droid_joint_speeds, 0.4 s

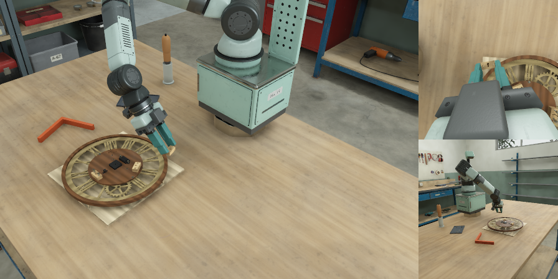R joints 52 68 52 120 -36 34 -89, 354 16 94, -17 53 -83, 95 30 0, 30. Camera 889 698 791, -57 -54 -62, -70 71 2

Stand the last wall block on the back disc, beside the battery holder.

[0.30, 0.00, -0.04, -0.16, 0.16, -0.09, 0.09, 1.00]
